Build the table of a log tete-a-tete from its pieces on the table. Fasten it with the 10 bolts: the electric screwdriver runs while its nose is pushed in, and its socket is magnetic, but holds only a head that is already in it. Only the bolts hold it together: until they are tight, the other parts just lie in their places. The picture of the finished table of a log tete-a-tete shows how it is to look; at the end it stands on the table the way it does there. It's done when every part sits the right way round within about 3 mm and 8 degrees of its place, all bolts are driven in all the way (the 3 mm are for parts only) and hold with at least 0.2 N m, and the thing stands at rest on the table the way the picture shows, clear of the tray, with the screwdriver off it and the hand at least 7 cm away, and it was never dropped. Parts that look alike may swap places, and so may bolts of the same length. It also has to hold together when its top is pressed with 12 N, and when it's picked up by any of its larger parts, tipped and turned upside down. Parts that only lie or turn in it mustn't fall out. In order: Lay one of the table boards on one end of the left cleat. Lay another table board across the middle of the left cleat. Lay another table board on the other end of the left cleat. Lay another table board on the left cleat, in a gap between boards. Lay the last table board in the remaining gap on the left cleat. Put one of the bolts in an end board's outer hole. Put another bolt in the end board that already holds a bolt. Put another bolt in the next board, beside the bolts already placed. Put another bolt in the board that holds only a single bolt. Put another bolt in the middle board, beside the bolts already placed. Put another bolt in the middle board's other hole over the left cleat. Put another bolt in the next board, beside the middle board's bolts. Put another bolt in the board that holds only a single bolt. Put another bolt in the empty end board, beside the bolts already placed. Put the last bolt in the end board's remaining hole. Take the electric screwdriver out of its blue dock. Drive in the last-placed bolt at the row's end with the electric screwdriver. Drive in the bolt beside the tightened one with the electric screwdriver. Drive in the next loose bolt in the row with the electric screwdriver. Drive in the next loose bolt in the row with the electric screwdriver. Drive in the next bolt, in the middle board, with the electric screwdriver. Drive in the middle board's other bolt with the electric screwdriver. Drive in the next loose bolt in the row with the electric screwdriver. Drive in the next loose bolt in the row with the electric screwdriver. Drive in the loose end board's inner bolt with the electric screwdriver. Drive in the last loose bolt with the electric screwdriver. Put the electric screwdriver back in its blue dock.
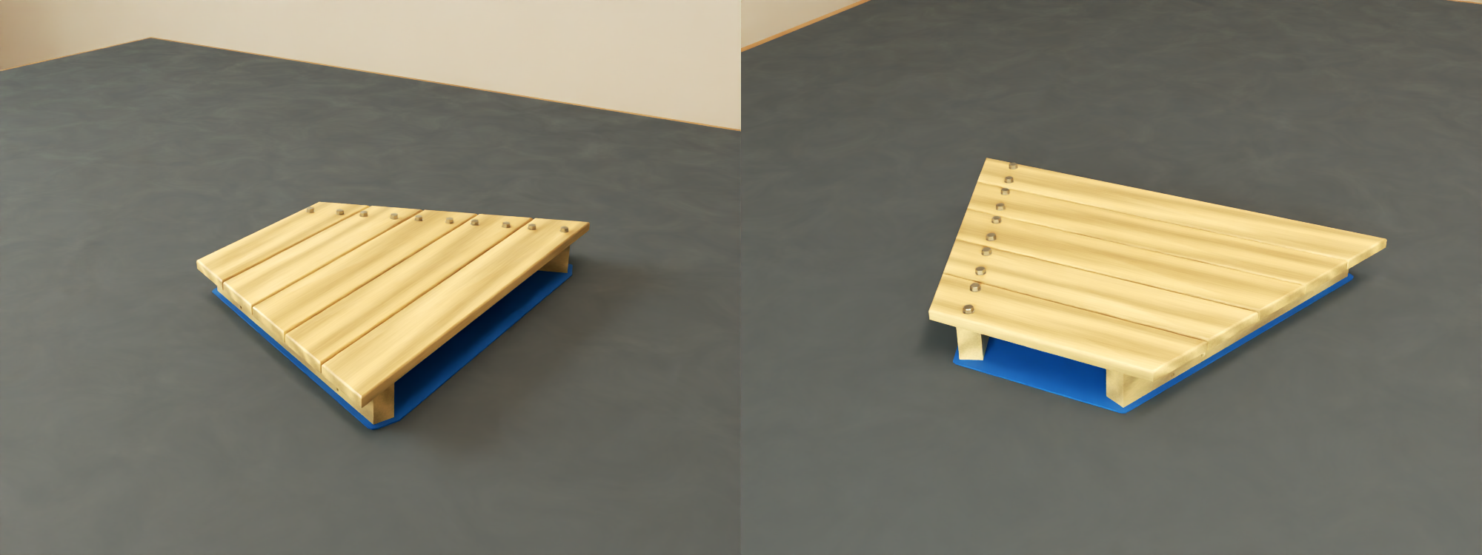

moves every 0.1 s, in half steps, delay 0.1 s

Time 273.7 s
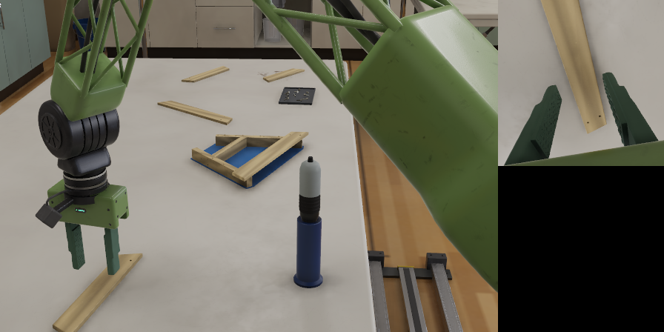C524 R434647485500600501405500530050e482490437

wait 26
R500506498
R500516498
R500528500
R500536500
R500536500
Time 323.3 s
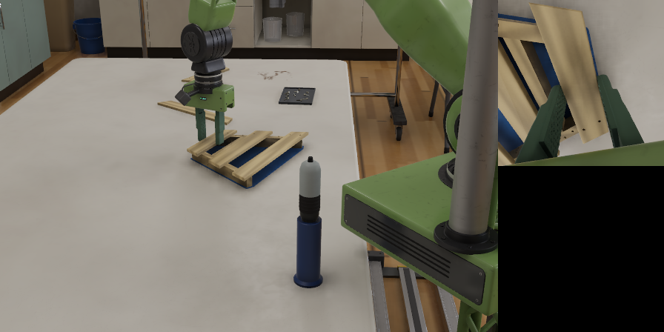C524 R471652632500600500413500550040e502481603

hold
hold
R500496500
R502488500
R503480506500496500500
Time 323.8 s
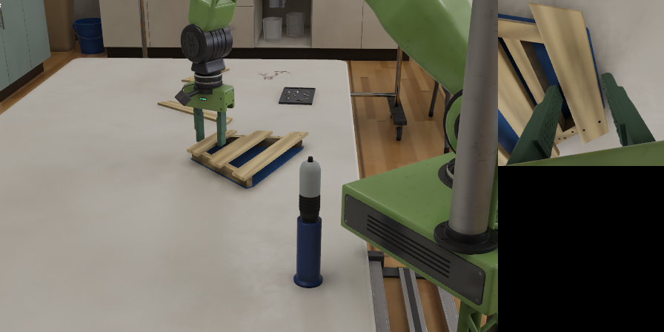C524 R471652632500600500413500550048e502481603

R503474516500492500500
R503474528500484500500
R505474538500476500500
R506480546500470500500
R507484552500468500505
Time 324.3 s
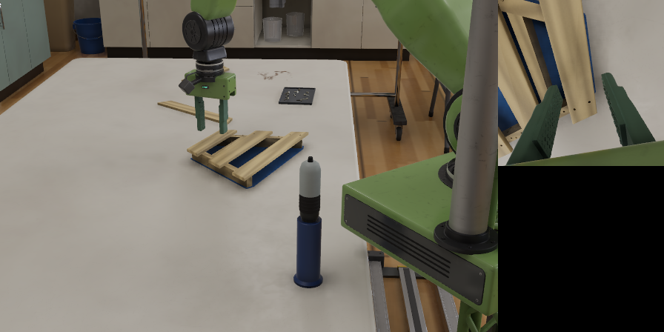C524 R472645638500600500407500537048e508477604

R509490553500466500500
R509492553500466500500
R507492552502466500497
R505492550502466500500
R505494550500466500500
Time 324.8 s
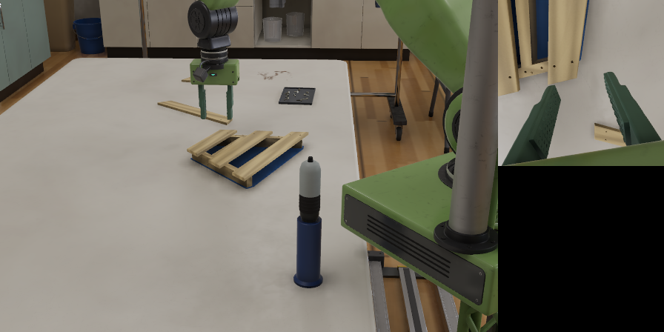C524 R474642651500600500401500510053e512478609

R506494556500466500507
R505496554500466500500
R507496552500468500500
R507500552500468500500
R507500550502466502500
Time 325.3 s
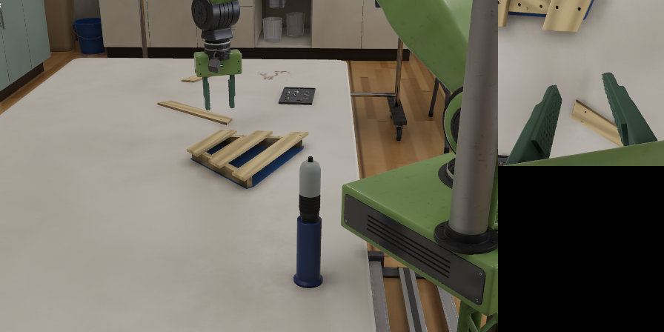C524 R476641665500600500402500479050e516481616

R505500552502466502500
R507500554500466500500
R505502552500466500500
R505504550500466500500
R507506550502466500500
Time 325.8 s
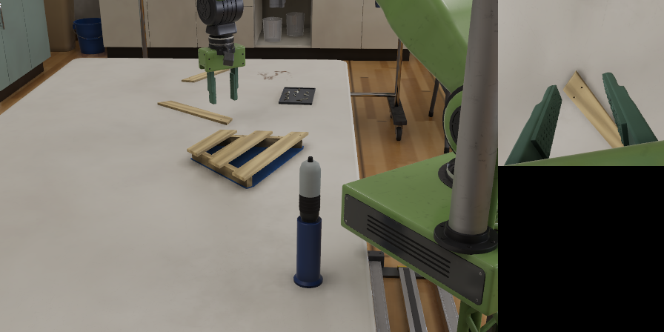C524 R477641678500600500414500449050e519485622

R507508554502466500500
R507508550500468500500
R508510545500472500500
R506508533500480500500
R502504522500486500500
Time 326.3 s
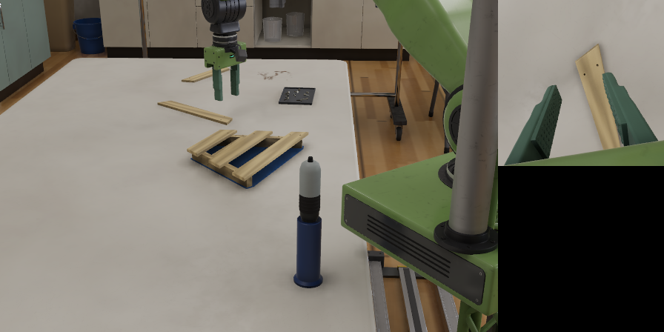C524 R479643691500600500433500426050e521491630

R500502512502492502500
hold
R502500500500500500500
R500500500
hold
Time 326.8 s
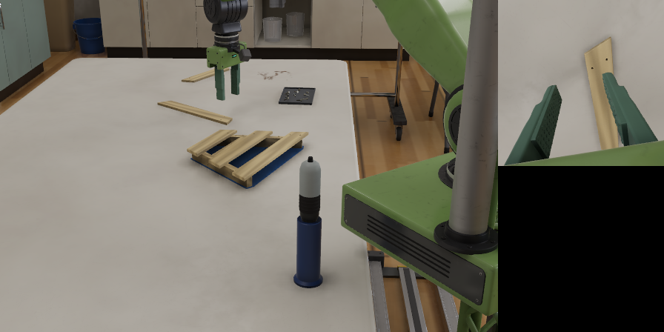C524 R479643694499600501438500422050e521493631

hold
B502499501
B508494503
B517486508
B528478512
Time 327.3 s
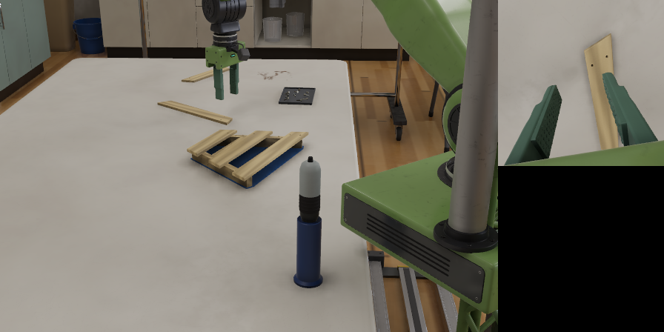C524 R478643696499600501438500421050e521493632

B538471516
B544465519
B547460521
B548458522
B547458522
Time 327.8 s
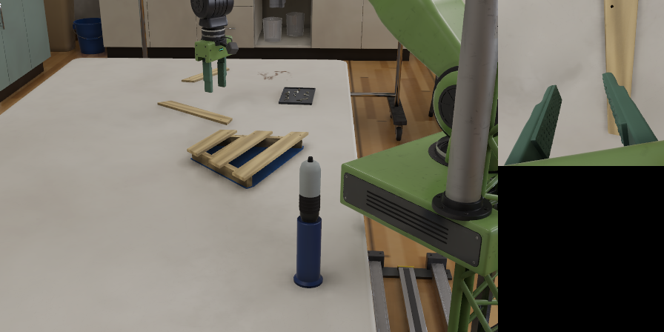C524 R469643715499600500444500417050e516493652

B544460521
B538465518
B531471515
B522478511
B512486507
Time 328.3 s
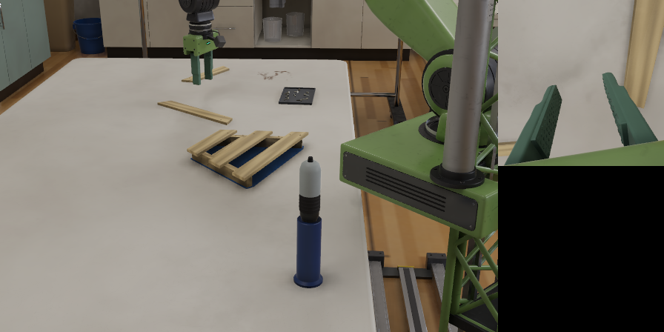C524 R459643733499600500449500414050e510493675

hold
hold
hold
hold
hold
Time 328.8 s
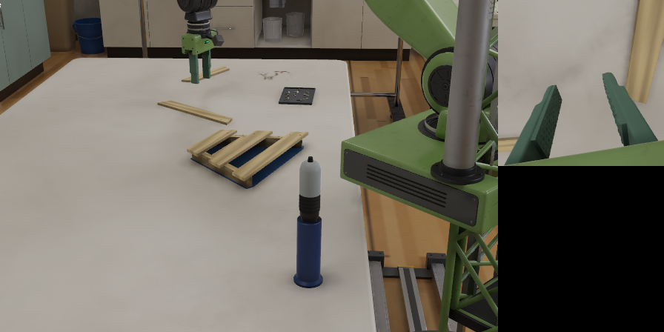C524 R459643734499600500450500413050e509493678

hold
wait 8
R501498506500496500500
R500496512500492500500
R500492524500484500500
R500490535500478500500
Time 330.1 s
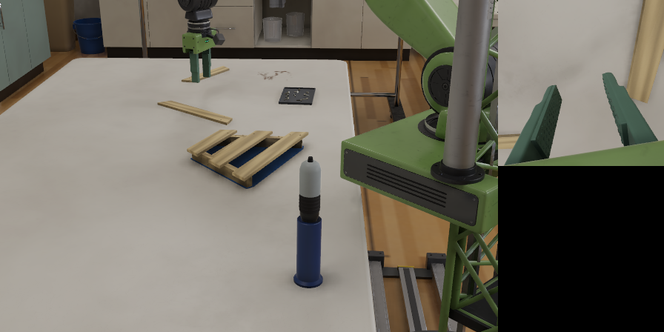C524 R459643736499600500454500411050e510493679

R500488547500472500500
R499490551500468500500
R499492553500468500500
R502492555500468500500
R502494555500466500500
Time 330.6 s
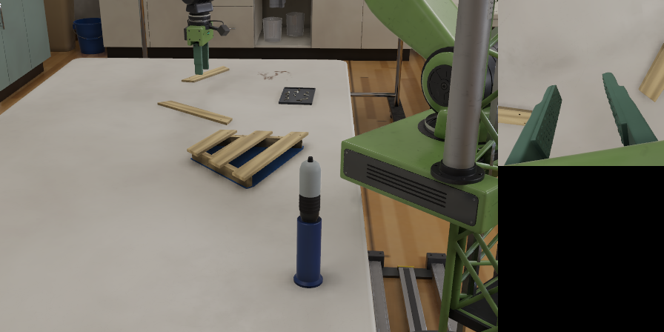C524 R459640749499600500479500402050e512496684

R501496553500466500500
R499496553502466500500
R499496553502468500500
R502498555500468500500
R502500555500466500500
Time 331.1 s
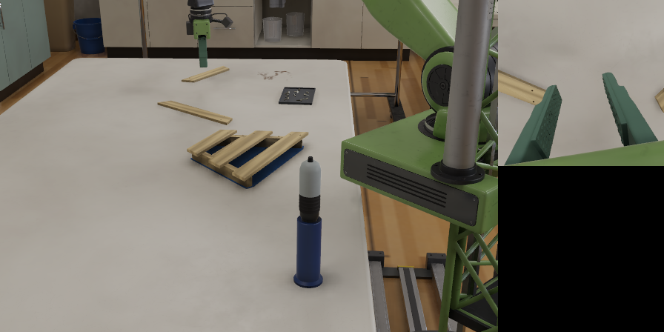C524 R459639763500600500510500401050e513503691

R502500555500466502500
R501500553500468502500
R504504554500468500500
R502504557502466500500
R500508555502466500500
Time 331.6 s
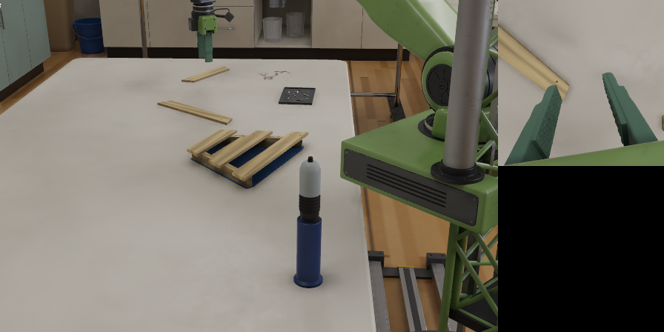C524 R460639777500600499540499408050e515511698

R497508553500468500500
R497508553500468500500
R499510553500466502500
R501512551500468502500
R501516549502470500500
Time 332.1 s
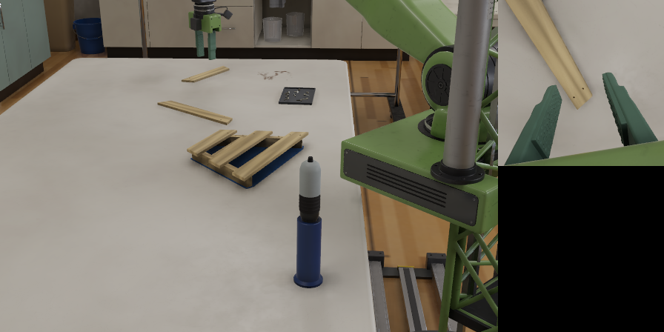C524 R460641791500600499566499425050e515523706

R499522541502476500500
R497522531500482500500
R501520516500490500500
R501518508
R500506502502498502500
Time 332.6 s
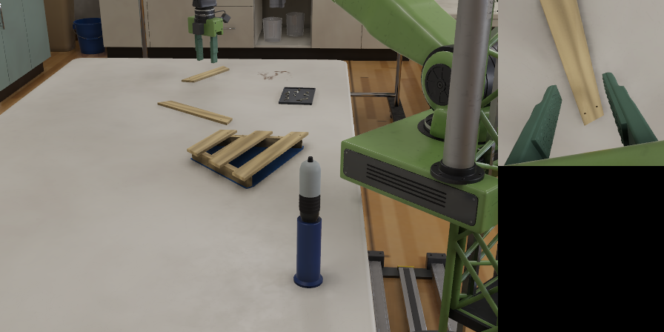C524 R460647800500600499578499437050e515535711

hold
R500500500500500500500
hold
R500502500
hold
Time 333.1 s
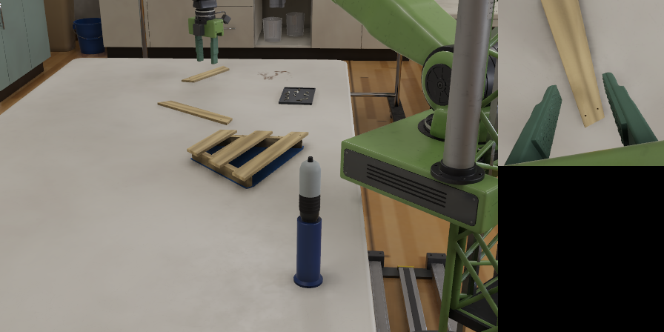C524 R460647800500600499578500438050e515535712

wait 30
R500506500
R502514500
R502526500
R500536502
R500540502
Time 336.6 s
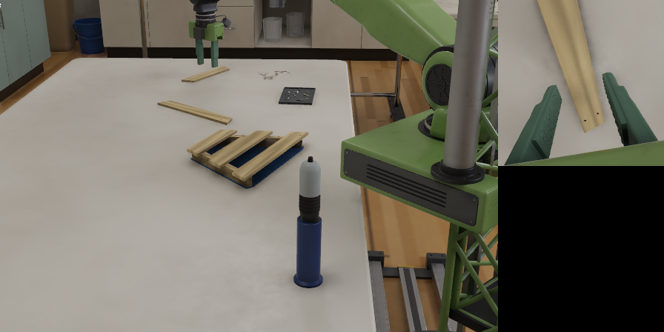C524 R460651800500600499578500438050e515536712

R500534500
R500520498
R500512498
R500506500
hold
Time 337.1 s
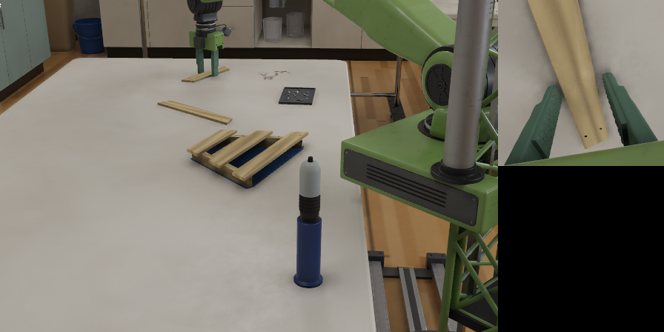C524 R460657800500600499578500438050e514541713

hold
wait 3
R500500500500500500482
hold
hold
hold
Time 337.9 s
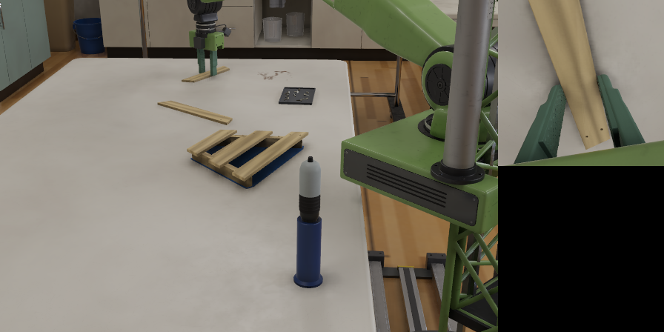C524 R460657800500600499578500438038e514541713

hold
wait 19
R498494500
R498486498500502500500
R499476492500506500500
R501470486500512500500
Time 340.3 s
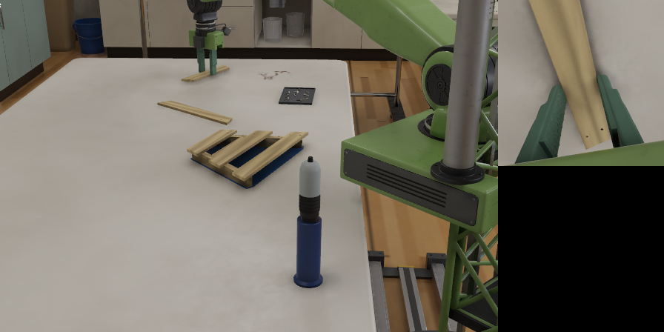C524 R459656800500600499578500437038e514540713

R504470475500520500500
R503472469500526500500
R502478463498532500500
R503482461498534498500
R503484461500534498500
